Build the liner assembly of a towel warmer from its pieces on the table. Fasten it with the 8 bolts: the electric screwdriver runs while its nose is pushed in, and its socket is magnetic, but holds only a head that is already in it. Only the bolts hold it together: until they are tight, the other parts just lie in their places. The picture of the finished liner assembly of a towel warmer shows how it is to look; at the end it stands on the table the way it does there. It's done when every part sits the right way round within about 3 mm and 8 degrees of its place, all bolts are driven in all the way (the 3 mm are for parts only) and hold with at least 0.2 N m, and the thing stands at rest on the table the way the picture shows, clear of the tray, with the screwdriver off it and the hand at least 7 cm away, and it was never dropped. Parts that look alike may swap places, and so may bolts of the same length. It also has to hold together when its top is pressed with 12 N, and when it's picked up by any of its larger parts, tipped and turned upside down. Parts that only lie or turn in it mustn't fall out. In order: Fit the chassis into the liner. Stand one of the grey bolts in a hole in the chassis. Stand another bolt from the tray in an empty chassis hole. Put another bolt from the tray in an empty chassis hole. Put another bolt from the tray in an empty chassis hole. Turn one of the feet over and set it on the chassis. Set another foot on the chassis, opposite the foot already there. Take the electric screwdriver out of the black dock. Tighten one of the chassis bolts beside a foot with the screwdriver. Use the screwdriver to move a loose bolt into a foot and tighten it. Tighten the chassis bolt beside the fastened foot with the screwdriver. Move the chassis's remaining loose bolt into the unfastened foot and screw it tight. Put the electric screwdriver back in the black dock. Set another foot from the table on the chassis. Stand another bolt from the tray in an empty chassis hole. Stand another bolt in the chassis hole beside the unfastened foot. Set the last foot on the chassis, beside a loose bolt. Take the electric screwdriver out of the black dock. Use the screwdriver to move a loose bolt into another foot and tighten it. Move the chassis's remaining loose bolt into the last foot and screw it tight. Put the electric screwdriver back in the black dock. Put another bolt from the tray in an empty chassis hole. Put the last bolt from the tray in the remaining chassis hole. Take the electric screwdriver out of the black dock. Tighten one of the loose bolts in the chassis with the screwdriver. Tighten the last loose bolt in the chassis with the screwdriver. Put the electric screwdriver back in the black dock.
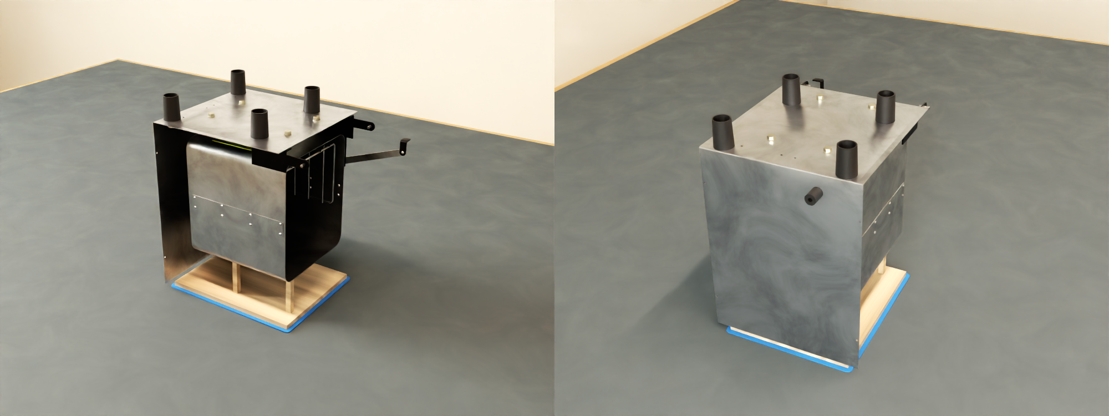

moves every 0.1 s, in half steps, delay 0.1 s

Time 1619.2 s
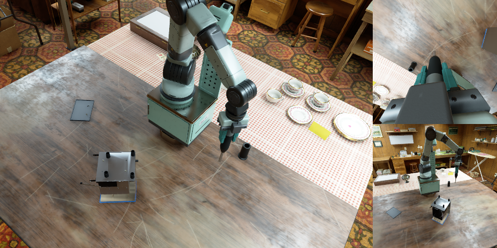C549 R563720426500600500402500481035e513620477

R582522558500516500500
R574522562502516500500
R569524568502516500500
R563524571500516500500
R562526574500516498500
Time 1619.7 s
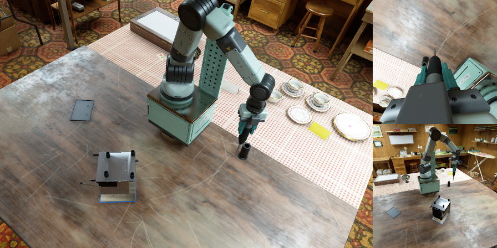C549 R584727444499600500400499496035e523621474

R560526574500514498500
R555524573500514500500
R546524564500512500500
R538526551502510500500e536514486
R526534537502508500500
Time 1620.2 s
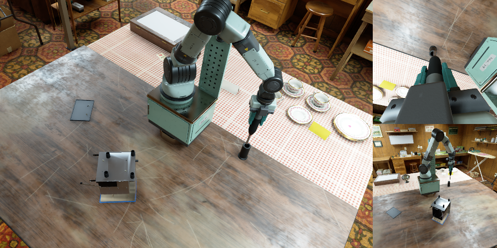C549 R598735463500600499400500508035e535624473

R515540518
R505546507
R500546500
R500552500
R500560500
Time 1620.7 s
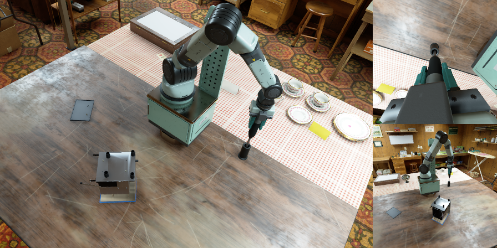C549 R601747466500600500401500511035e544629468

R500564502
R500556502
R500542502
R500530500
R500520500e513512492
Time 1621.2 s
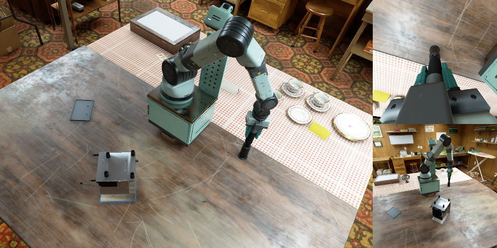C549 R601762467500600500401500511035e554636463

R498512502
hold
R500500500
hold
hold
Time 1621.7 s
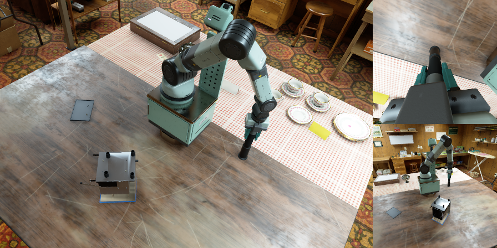C549 R601765467500600500401500511035e556638462

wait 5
R498502500500500500519
hold
hold
R500500500
hold
hold
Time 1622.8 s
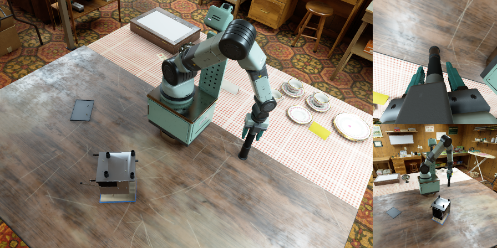C549 R601765467500600500401500511054e557638462

hold
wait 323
R500490500
R500476500
R500454500
R500434502
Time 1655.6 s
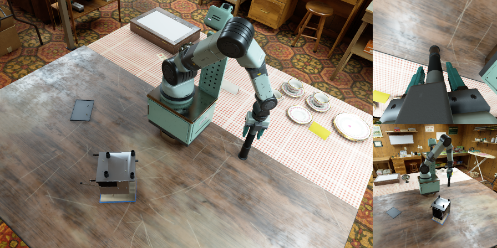C549 R601761467500600500401500511054e555636463

R500424502
R500424502500500500468
R495436497
R488450488
R474470476e464488503
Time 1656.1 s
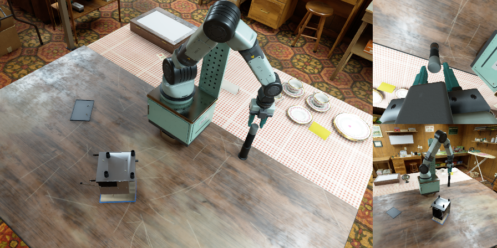C549 R600742467501600500401501511033e542627470

R460484464
R446492451500498502500
R434490441
R425490432500498500500
R426490428
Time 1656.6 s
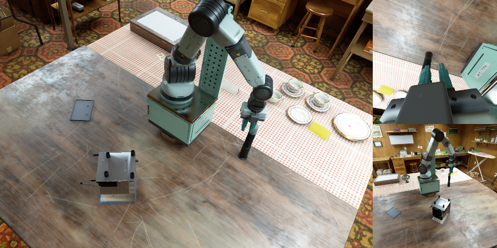C549 R587738454500600500400500510022e531624471

R424490428500498500500
R423488431
R422490437500498502500
R420492441
R415492448498498500500e458498504
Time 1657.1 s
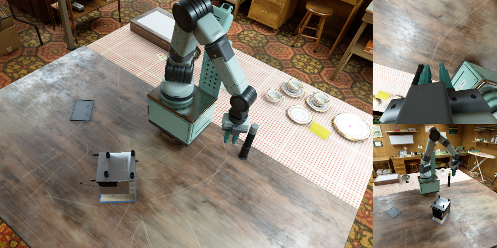C549 R566735435500600501400500508022e519622471

R408492455498498500500
R402494464
R401494474500498500500
R401494485
R398494493500498502500
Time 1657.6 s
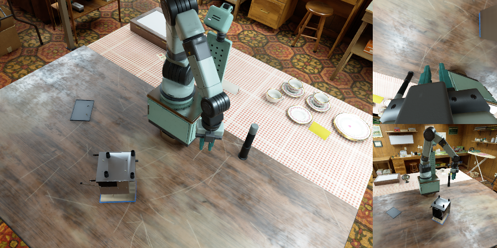C549 R537733424501600500400501506022e506620477

R399496501
R401498511
R398500519500498500500
R399500525
R403500529
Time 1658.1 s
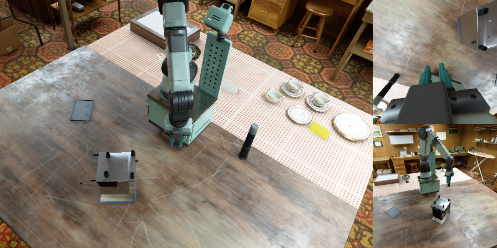C549 R512733426501600500400501505022e503619484

R402500531500498502500
R402500533
R400502533500498502500
R402506535
R405508539500496500500
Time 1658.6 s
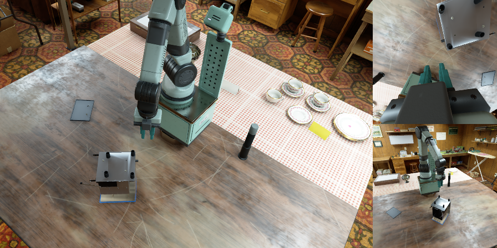C549 R485733434500600500400500503022e500618491

R405512543500494500500
R412516544500496502500e460508514
R413522552500494502500
R415528555500492502500
R422532558500492500500
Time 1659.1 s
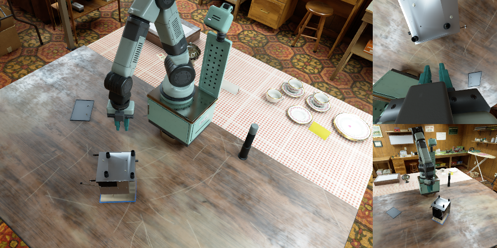C549 R459738447500600500400500498022e490619494

R430536559500492500500
R433542563500490502500
R437546564500488502500
R441548567500488502500
R447550567500488502500
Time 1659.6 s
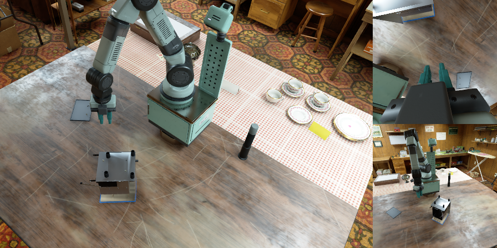C549 R441749463500600500401500488022e475624499

R450554568500488500500
R454556568500488500500
R456556569500488502500
R454556572500486502500
R454556572502486500500
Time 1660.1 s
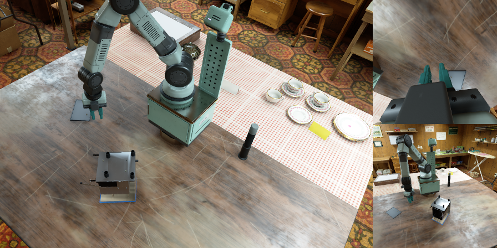C549 R427764482500600500403500477022e459634507

R454558572502488500500
R454560574500488502500
R452558572500486502500
R454556570500486500500
R456554571500488500500
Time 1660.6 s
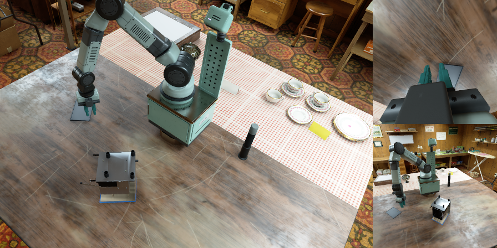C549 R413780502500600500407500464022e446647519

R460550567500490502500
R462546558500490502500
R471538547500490502500
R477530536500492500500
R484520525
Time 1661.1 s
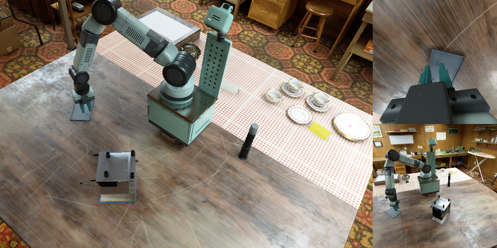C549 R404793517500600500411500455022e439661532

R490510514
R495504505500498502500
Re501502504
hold
hold
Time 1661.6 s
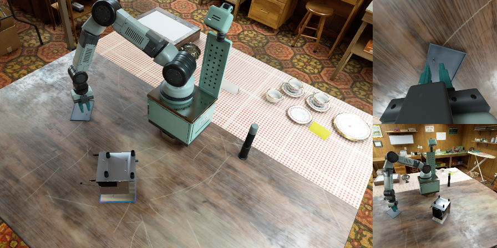C549 R402795520500600500412500453022e438665536

hold
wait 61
R500502500500500500488
R500510500
R502518500
R502522500500498500500
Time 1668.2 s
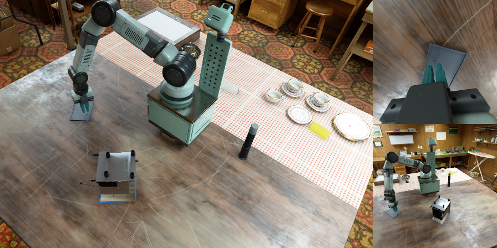C549 R402797520500600500412500453010e438666536

R502520500
R500514500
R500508500
R500504500
R500502500
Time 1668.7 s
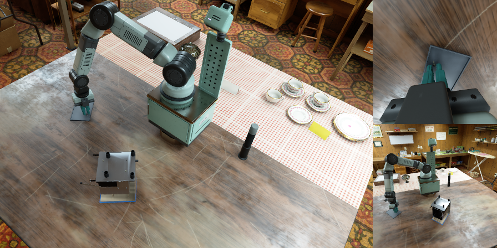C549 R402800520500600500412500452010e436669535

hold
hold
hold
hold
hold
hold
hold
hold
hold
hold
hold
hold
hold
hold
hold
hold
hold
hold
hold
hold
hold
hold
hold
hold
hold
R500500500500500500490
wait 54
R500498500
R500486500
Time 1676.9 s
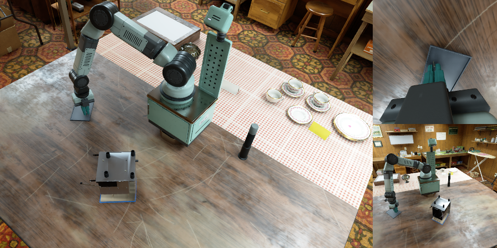C549 R402801520500600500412500452006e436669535

R500472498
R501460492498504498500
R503454479495512495500
R506452459489524492500
R511450438484538488500
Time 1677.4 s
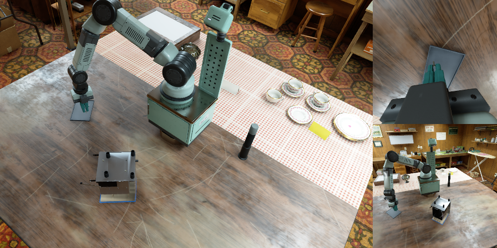C549 R402793518501600498410500456006e439664536

R514450419479548483500
R517450410479552479500
R517452409480552475500
R518452406481554470500
R522452406484552464500
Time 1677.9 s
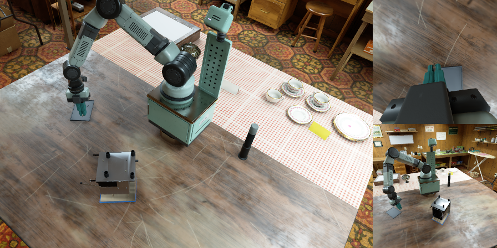C549 R406779497513597479401512497006e443658536

R524454407488550461500
R528456405494548458500
R531458408497544454500
R532458406500542449500e482508462
R535460408506540448500
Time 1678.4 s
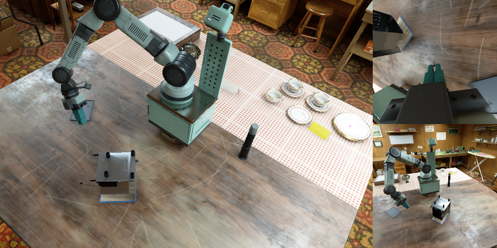C549 R414766471533586461421548539006e441657528

R537462408510538446500
R538462405512536444500
R539466409516532443500
R541470411522528444500
R545472410528526441500
